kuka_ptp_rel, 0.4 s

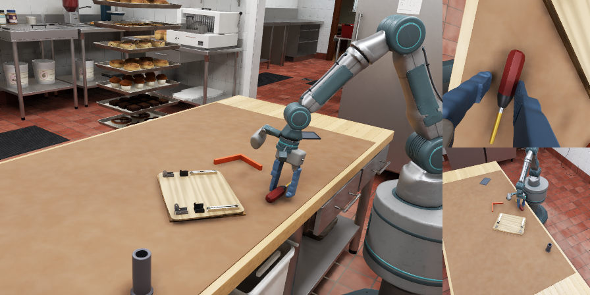R joints -40 23 117 5 30 126, 416 337 27, 11 14 -98, 99 1 11, 46. Torso joints 6. Base. Camera -102 1409 609, 53 -77 -36, -81 -59 7

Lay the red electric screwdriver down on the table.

PTP_REL {A1 -0.30, A2 -5.03, A3 -2.42, A4 -1.53, A5 7.30, A6 1.72}
